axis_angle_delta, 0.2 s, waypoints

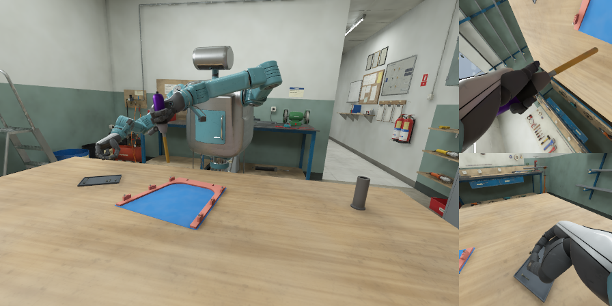R 621 -213 90, 30 61 -73, 87 -49 -5, 0, tips 18 40 106, 19 52 108, 7 45 63. L 721 147 289, 87 38 -30, -34 92 19, 0, tips 65 -96 79, 21 -30 75, 5 -27 62. Base. Camera 1187 598 353, -89 -40 -24, -42 91 4

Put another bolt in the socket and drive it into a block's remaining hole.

right position: -0.6 1.6 0.2; rotation: 0.88 -0.43 0.22 9.2; thumb: 0.0 0.6 -0.3; index: 0.1 -0.5 -0.3; middle: 0.0 -0.1 0.1
left position: -1.6 -4.9 0.0; rotation: -0.31 0.15 -0.94 6.4; gripper: 0.0; thumb: -0.1 0.1 0.1; index: 0.0 0.0 -0.8; middle: 0.0 -0.5 -0.5
